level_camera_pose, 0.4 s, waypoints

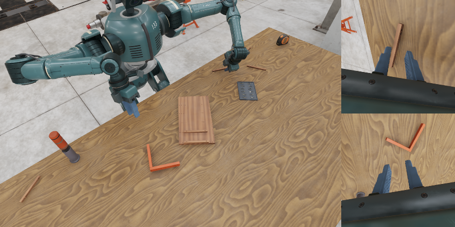R -189 605 521, 18 96 -23, 76 -28 -59, 30. L 282 805 1031, -14 82 56, 20 57 -79, 29. Base. Camera 851, -5 76 64, 100 7 0
R453651380518596477576472441030 L571701508486582556520557421029 B500500500

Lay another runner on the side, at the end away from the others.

L561705512496599513524513404024
